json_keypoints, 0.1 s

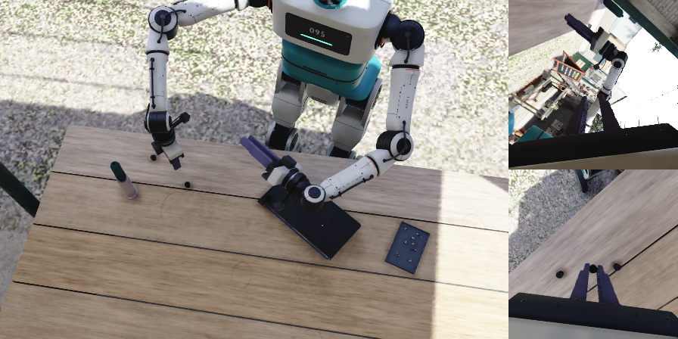R 548 -318 62, -1 1 -100, 51 86 0, 18. L 482 -64 289, -34 -94 0, 67 -24 70, 26. Base. Camera 1160 348 1661, -39 -23 -89, -44 90 -4
{"right": {"points": [549.0, -318.9, 182.1, 538.7, -334.1, 62.0, 557.9, -301.7, 62.1]}, "left": {"points": [522.1, 48.5, 289.6, 496.8, -69.9, 305.4, 466.3, -58.9, 273.3]}, "base": [0.0, 0.0, 0.000]}

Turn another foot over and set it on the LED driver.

{"right": {"points": [550.4, -317.6, 184.0, 545.1, -323.7, 63.9, 555.4, -306.4, 64.2]}, "base": [0.0, -0.1, 0.000]}
